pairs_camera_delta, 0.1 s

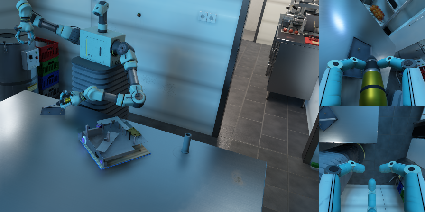R -891 -423 2086, -11 88 46, -65 -41 64, 36, tips 0 -26 133, 23 13 133, -22 13 133. L -629 -23 1985, -93 24 28, -28 -96 -9, 28, tips 0 21 132, 16 -13 132, -22 -9 132. Base. Camera 1025, 11 -88 -46

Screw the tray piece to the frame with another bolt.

R: position x=+0 y=+0 z=+0 grip=+1 thumb thumb_x=+0 thumb_y=+0 thumb_z=+0 index index_x=+1 index_y=+0 index_z=+0 middle middle_x=+0 middle_y=+0 middle_z=+0 | L: position x=-1 y=-1 z=+1 rotation rx=-10.8 ry=+3.5 rz=+3.3 grip=-15 thumb thumb_x=+0 thumb_y=-15 thumb_z=-10 index index_x=-21 index_y=+13 index_z=-18 middle middle_x=+23 middle_y=+10 middle_z=-17 | base forward=+0 left=+0 turn_left=+0.0
